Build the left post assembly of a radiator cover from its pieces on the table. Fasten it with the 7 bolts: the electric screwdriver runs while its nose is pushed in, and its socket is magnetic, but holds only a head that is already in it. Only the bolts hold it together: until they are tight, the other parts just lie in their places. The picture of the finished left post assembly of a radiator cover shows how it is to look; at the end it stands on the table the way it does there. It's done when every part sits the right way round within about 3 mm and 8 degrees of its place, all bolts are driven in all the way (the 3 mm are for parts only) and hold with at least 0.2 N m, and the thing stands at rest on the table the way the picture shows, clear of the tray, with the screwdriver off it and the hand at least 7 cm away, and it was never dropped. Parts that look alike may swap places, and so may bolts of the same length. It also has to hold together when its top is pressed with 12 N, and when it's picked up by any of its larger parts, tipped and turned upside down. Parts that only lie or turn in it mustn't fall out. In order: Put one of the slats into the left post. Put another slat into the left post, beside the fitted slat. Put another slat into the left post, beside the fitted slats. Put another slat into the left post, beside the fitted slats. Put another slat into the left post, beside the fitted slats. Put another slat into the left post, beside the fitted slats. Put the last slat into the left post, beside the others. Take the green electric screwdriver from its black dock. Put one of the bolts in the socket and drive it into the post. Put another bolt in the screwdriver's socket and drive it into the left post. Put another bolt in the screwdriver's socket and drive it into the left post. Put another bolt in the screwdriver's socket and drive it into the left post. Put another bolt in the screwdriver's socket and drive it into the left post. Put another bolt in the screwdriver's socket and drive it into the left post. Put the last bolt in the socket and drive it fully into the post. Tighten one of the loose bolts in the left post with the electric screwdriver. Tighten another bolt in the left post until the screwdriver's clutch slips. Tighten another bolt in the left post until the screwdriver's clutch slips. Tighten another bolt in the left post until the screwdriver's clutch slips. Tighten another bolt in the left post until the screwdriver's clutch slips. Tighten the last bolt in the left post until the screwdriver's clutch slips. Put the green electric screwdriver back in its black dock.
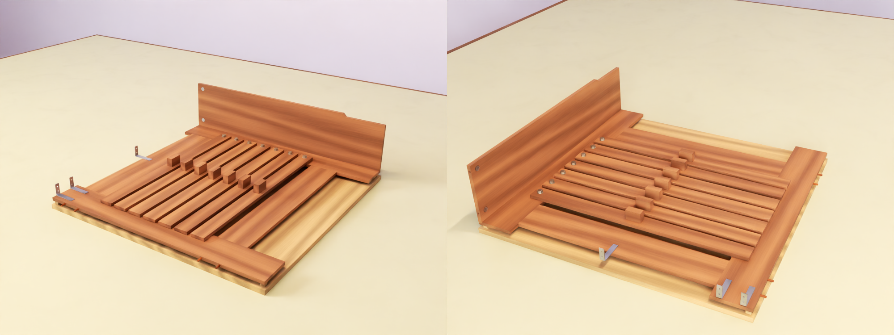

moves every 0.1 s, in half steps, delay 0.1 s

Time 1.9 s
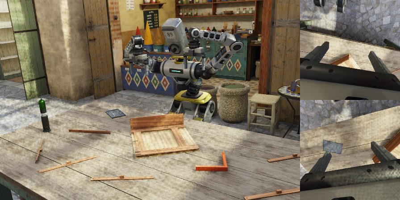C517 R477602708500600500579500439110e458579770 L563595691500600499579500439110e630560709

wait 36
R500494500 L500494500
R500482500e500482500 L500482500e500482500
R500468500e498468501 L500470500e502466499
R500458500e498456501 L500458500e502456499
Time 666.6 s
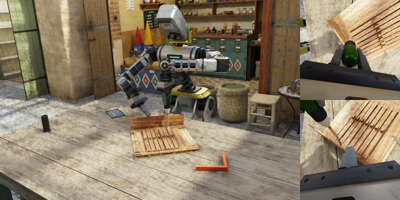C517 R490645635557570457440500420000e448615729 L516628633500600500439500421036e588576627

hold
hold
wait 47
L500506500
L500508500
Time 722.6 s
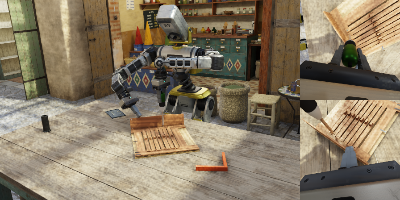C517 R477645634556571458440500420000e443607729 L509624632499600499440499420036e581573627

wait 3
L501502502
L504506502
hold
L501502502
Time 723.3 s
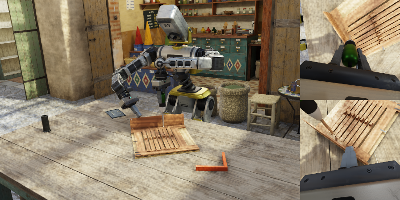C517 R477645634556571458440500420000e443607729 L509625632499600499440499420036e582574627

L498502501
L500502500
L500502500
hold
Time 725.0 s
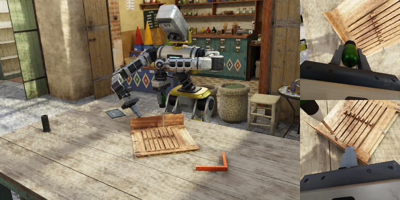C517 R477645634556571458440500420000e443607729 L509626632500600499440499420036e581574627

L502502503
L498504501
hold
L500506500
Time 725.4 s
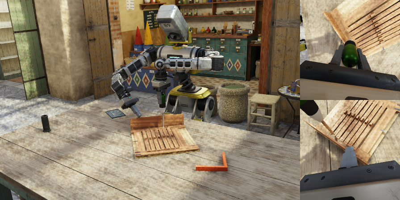C517 R477645634556571458440500420000e443607729 L509626632500600499440499420036e582574627

L500508500
hold
hold
hold
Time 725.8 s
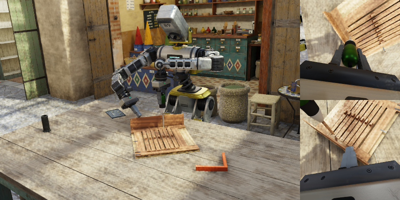C517 R477645634556571458440500420000e443607729 L509627632499600499440499420036e581575627

hold
hold
hold
L502504499
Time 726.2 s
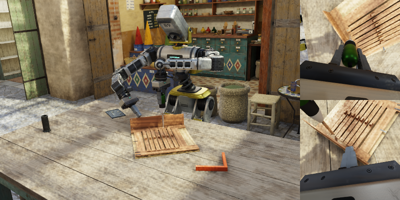C517 R477645634556571458440500420000e443607729 L509627633499600499440499420036e581575627

L502498499
L502494499
L502496499
hold
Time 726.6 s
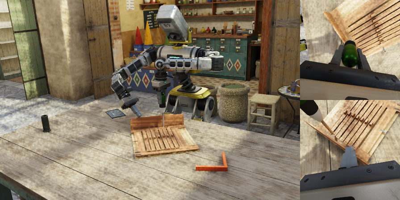C517 R477645634556571458440500420000e443607729 L509626632500600499440499420036e582574627

hold
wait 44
L498498501
L497498499
hold
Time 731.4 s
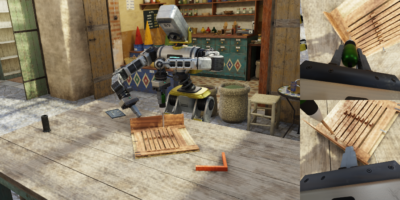C517 R477645634556571458440500420000e443607729 L509626632500600499440499420036e581574627

L499498498
L499500498
hold
hold
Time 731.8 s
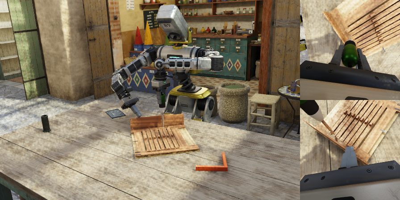C517 R477645634556571458440500420000e443607729 L509626632500600499440499420036e581574627

L498498501
L497498499
hold
L501498497
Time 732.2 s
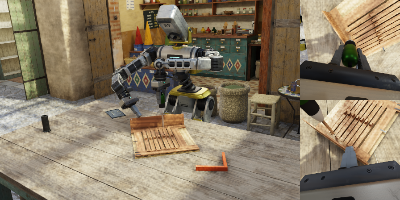C517 R477645634556571458440500420000e443607729 L508626632500600499440499420036e581574627

L502498499
L504498500
hold
L502498503
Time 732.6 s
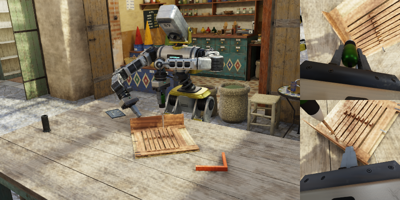C517 R477645634556571458440500420000e443607729 L509626632500600499440499420036e581574627

L500500504
L499500506
L496498505
L494498502
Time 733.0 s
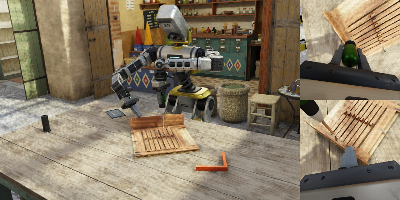C517 R477645634556571458440500420000e443607729 L509626632500600499440499420036e581575627

L494498499
L499498498
L503500498
L503502498
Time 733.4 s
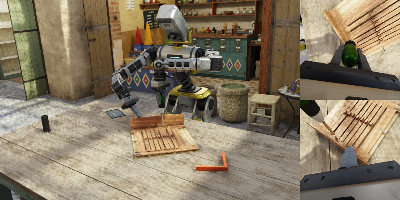C517 R477645634556571458440500420000e443607729 L508627632500600499440499420036e580575627

L503502498
L501502497
hold
hold
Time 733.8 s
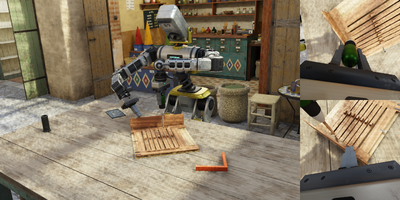C517 R477645634556571458440500420000e443607729 L509627632500600499440499420036e581575627

hold
hold
hold
hold
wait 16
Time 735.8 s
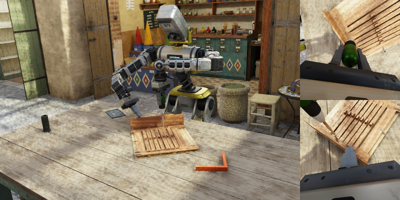C517 R477645634556571458440500420000e443607729 L509627632500600499440499420036e581575627

hold
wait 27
L501500502
L502500503
L502502503
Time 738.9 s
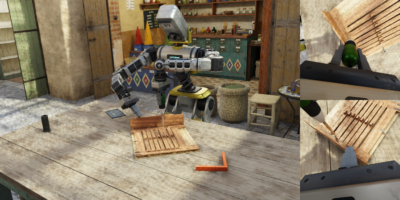C517 R477645634556571458440500420000e443607729 L509627632500600499440499420036e581575627

L501504502
L501500502
L504500502
L507498503
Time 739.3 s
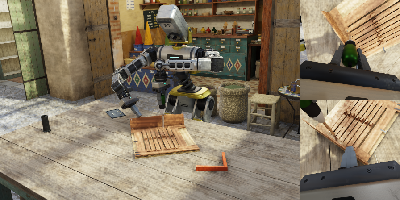C517 R477645634556571458440500420000e443607729 L509628632500600498440499420036e581575627

L506498501
L503498501
hold
L500498500
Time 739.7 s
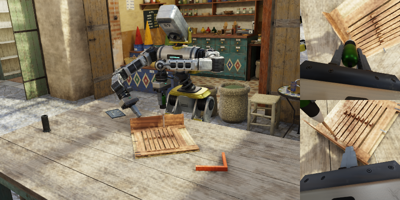C517 R477645634556571458440500420000e443607729 L510628632499600498440498420036e582575627

L494498499
hold
L498498501
hold
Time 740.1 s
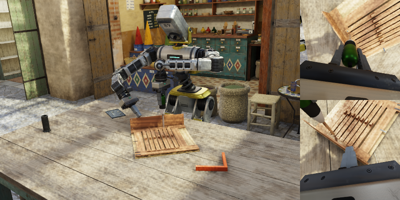C517 R477645634556571458440500420000e443607729 L509628632500600499440499420036e581575627

hold
hold
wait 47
L498496501
hold
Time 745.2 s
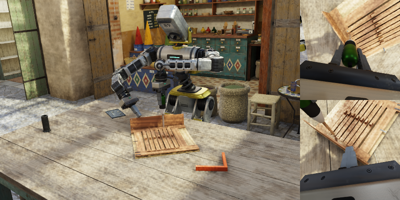C517 R477645634556571458440500420000e443607729 L509628632500600499440499420036e581575627

L499500503
L501502502
L506502501
L507502500503500501500
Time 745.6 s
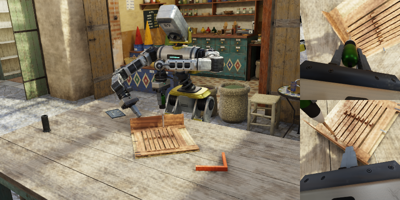C517 R477645634556571458440500420000e443607729 L509628632500600498440498420036e581575627

hold
hold
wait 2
L498500501
L496500500
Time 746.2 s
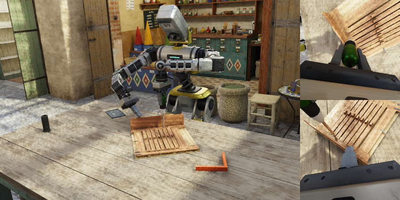C517 R477645634556571458440500420000e443607729 L510628632499600499440498420036e582576627

hold
hold
L501500502
hold
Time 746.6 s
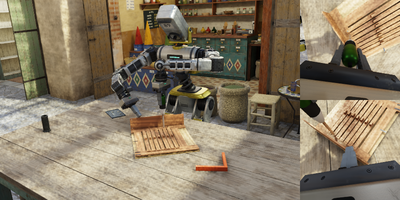C517 R477645634556571458440500420000e443607729 L509628632500600499440499420036e581576627

hold
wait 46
L500504500
L500506500
L500508500
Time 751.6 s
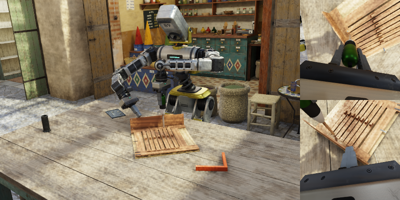C517 R477645634556571458440500420000e443607729 L510628632500600499440499420036e582576627

L501510502
L501510502
L501510502
L501512502
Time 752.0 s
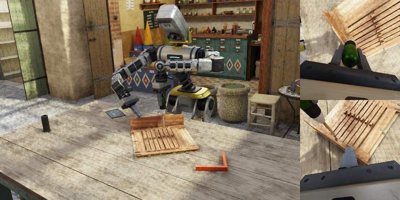C517 R477645634556571458440500420000e443607729 L510629632500600498440498420036e582576627

L500512500
hold
hold
hold
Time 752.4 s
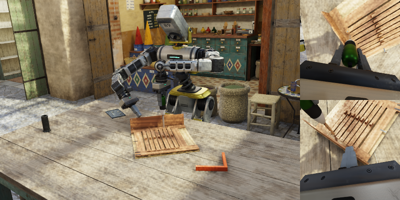C517 R477645634556571458440500420000e443607729 L510629632500600499440499420036e582576627

L501510502
hold
hold
hold
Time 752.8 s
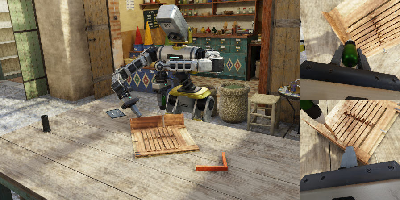C517 R477645634556571458440500420000e443607729 L510629632500600498440498420036e582576627

hold
hold
hold
hold
